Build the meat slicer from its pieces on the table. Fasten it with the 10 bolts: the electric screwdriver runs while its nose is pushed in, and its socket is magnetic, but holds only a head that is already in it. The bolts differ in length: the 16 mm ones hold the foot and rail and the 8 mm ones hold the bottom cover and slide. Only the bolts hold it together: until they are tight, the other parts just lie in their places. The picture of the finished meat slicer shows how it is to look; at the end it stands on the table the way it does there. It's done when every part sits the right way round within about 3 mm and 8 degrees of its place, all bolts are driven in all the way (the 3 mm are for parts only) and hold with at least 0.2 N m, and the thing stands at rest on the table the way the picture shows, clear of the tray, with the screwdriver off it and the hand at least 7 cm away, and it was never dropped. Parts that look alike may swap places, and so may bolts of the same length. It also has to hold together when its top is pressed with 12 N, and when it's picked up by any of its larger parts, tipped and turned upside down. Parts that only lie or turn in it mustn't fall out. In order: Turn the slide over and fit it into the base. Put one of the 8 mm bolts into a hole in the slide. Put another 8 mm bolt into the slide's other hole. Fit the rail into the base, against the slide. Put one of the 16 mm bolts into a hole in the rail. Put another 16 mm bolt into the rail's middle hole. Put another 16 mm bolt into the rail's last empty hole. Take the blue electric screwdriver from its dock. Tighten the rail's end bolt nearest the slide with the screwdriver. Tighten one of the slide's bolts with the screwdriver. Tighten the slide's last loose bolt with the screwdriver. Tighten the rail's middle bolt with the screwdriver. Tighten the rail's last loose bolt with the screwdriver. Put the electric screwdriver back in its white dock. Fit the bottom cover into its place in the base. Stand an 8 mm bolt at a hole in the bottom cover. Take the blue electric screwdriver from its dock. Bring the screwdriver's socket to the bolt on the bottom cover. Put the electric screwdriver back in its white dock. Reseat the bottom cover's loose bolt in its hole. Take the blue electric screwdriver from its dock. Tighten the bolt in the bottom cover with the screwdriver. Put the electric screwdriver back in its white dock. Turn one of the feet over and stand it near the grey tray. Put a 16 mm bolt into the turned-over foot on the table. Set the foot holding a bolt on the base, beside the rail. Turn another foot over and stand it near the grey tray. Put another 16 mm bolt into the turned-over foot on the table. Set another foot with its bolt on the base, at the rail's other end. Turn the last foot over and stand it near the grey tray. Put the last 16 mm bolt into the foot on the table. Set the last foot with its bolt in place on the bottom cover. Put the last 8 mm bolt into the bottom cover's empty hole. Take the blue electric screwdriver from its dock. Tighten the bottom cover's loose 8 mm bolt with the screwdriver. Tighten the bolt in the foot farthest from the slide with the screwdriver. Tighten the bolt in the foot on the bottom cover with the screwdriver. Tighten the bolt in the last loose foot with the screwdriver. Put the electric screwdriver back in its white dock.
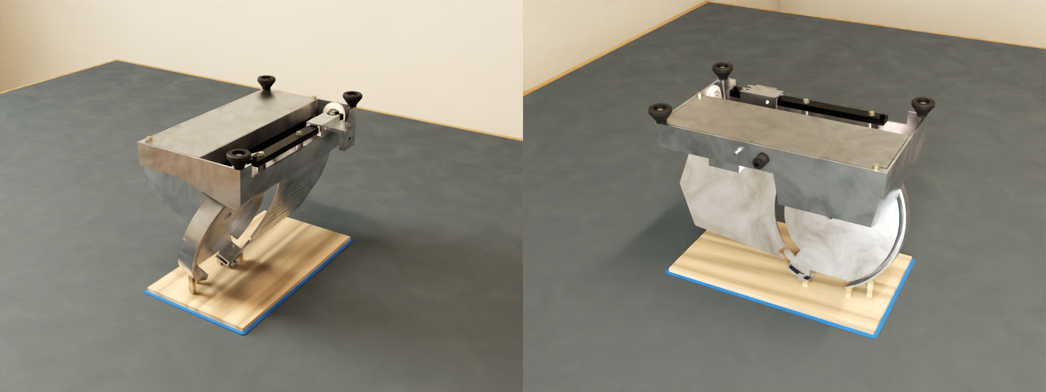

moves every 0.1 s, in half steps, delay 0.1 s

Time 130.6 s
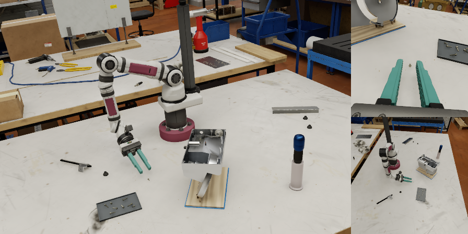C526 R454696530549542424416499445026

hold
hold
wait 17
R499502497
R500502496500500500487
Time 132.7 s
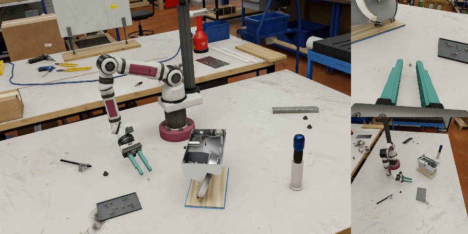C526 R454697530549542424416499446026

R502504492
R504506489
R505508487
R507510488
